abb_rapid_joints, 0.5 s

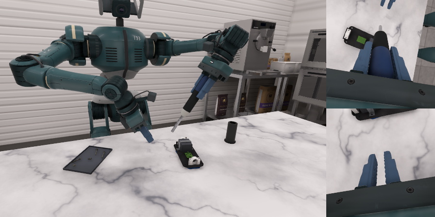R joints 73 28 -85 85 -86 59 -29, 502 -10 79, 1 52 -85, 99 -15 -8, 14. L joints 99 35 -97 68 -53 84 -59, 541 149 235, -17 -47 -87, -99 5 16, 31. Torso joints 355. Base. Camera 1051 -213 373, -86 40 -31, 41 91 4
T_ROB_R: MoveAbsJ [72.7,28.2,-85.4,85.1,-86.2,59.1,-29.1], vmax, fine, tool0;
T_ROB_R: g_MoveTo 14.0;
T_ROB_L: MoveAbsJ [99.0,35.2,-97.2,68.1,-53.2,84.1,-59.4], vmax, fine, tool0;
T_ROB_L: g_MoveTo 30.6;
Set_torso [354.6];
Set_base [0.0,0.0,0.0];

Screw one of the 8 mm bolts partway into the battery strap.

T_ROB_R: MoveAbsJ [78.2,40.8,-92.3,97.1,-93.3,70.4,-15.8], vmax, fine, tool0;
T_ROB_L: MoveAbsJ [92.0,32.3,-91.7,57.0,-49.4,87.5,-83.2], vmax, fine, tool0;
T_ROB_L: g_MoveTo 0.6;
Set_torso [356.9];
Set_base [0.0,0.2,0.0];
